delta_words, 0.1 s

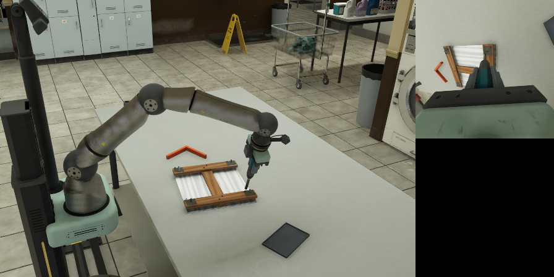R 165 742 1239, -9 92 37, 23 39 -89, 27. Base. Camera 919, 0 45 89, 100 0 0

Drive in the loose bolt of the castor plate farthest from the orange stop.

R right 6 up 18 away 6 tipnear 5 tipright 1 close 10
